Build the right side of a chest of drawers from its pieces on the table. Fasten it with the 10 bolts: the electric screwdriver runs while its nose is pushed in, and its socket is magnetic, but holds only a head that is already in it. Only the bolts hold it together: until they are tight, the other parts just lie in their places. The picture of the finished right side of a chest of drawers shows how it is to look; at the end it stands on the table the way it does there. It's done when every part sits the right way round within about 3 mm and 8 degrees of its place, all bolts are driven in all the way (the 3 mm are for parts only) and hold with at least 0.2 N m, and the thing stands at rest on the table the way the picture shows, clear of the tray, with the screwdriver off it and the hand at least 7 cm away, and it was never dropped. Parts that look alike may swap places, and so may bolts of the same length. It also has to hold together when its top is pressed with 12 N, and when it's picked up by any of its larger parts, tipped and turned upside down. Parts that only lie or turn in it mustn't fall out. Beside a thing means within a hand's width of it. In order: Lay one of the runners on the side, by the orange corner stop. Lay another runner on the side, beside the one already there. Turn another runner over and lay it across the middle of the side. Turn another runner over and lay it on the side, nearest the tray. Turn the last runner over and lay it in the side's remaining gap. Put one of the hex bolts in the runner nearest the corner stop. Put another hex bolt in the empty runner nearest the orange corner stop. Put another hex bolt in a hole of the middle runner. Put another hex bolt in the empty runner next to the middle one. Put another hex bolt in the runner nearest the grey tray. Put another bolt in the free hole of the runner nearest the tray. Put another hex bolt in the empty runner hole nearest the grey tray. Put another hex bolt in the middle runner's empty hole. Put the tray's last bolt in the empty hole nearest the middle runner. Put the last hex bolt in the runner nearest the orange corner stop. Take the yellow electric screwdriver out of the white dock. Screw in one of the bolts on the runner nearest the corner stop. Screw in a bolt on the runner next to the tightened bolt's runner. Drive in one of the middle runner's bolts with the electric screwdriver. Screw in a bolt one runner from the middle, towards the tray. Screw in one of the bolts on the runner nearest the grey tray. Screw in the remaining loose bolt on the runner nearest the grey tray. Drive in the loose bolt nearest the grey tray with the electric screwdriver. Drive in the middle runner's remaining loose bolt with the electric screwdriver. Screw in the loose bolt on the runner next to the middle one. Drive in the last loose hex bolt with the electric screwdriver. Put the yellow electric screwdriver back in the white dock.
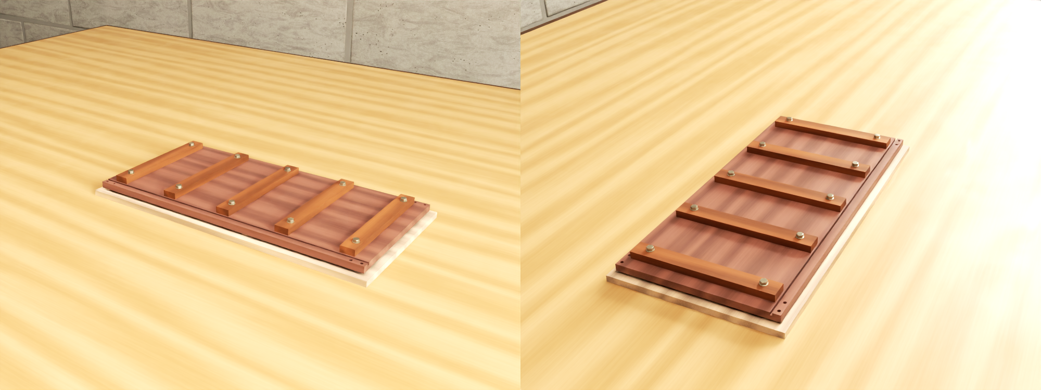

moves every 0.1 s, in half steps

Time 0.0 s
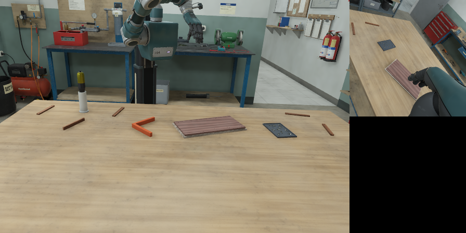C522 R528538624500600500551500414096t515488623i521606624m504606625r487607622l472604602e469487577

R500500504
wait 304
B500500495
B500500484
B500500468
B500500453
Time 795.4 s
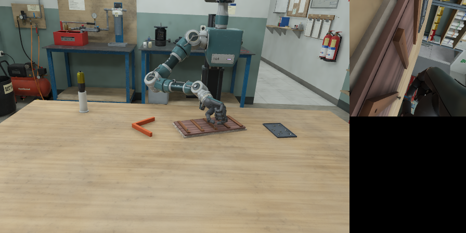C522 R550619525480546414597500477001t518536606i518559608m507543574r490541566l479540559e475599624

hold
hold
hold
hold
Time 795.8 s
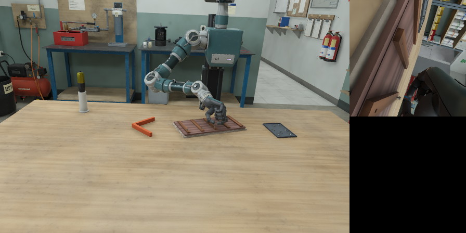C522 R550619525480546414597500477001t518536606i518559608m507543574r490541566l479540559e475599624

hold
hold
hold
hold
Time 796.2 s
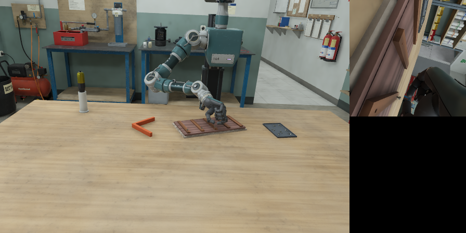C522 R550619525480546414597500477001t518536606i518559608m507543574r490541566l479540559e475599624

hold
hold
hold
hold
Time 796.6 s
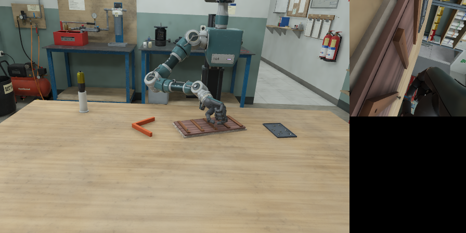C522 R550619525480546414597500477001t518536606i518559608m507543574r490541566l479540559e475599624

hold
hold
hold
hold
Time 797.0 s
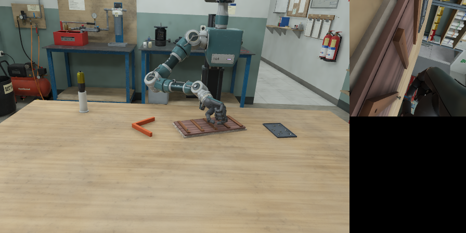C522 R550619525480546414597500477001t518536606i518559608m507543574r490541566l479540559e475599624

hold
hold
hold
hold
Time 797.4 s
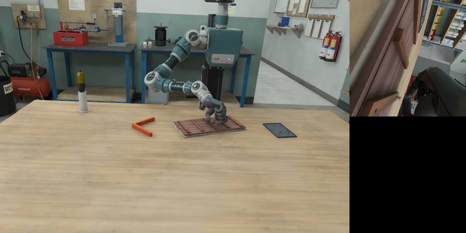C522 R550619525480546414597500477001t518536606i518559608m507543574r490541566l479540559e475599624

hold
hold
hold
hold
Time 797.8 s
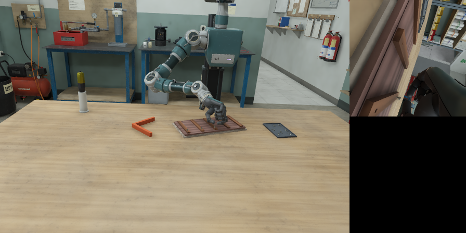C522 R550619525480546414597500477001t518536606i518559608m507543574r490541566l479540559e475599624

hold
hold
hold
hold
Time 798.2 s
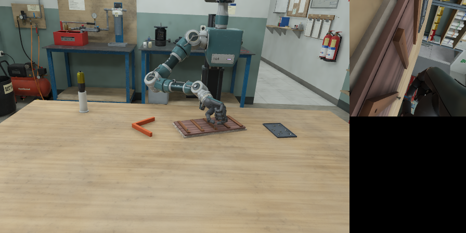C522 R550619525480546414597500477001t518536606i518559608m507543574r490541566l479540559e475599624

hold
hold
hold
hold
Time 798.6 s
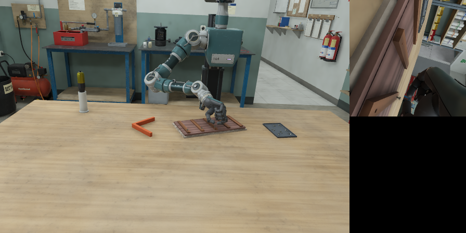C522 R550619525480546414597500477001t518536606i518559608m507543574r490541566l479540559e475599624

hold
hold
hold
hold
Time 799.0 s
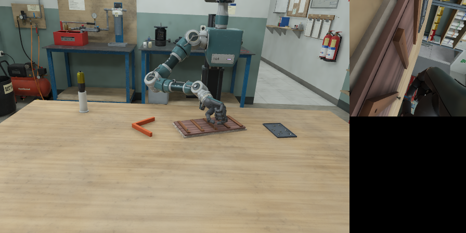C522 R550619525480546414597500477001t518536606i518559608m507543574r490541566l479540559e475599624

hold
hold
hold
hold
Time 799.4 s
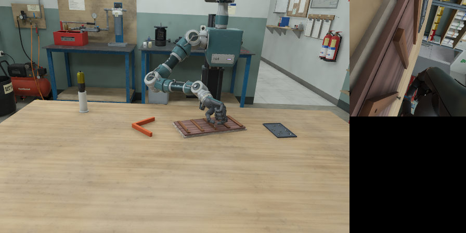C522 R550619525480546414597500477001t518536606i518559608m507543574r490541566l479540559e475599624

hold
hold
hold
hold
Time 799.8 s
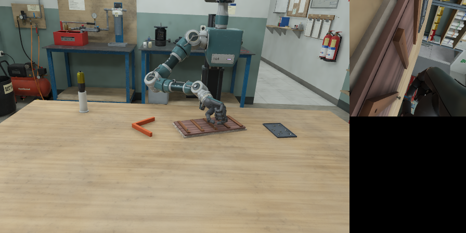C522 R550619525480546414597500477001t518536606i518559608m507543574r490541566l479540559e475599624

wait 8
R506492504
R514476505504498500500
R535460508514498497500
R563454510528496492500
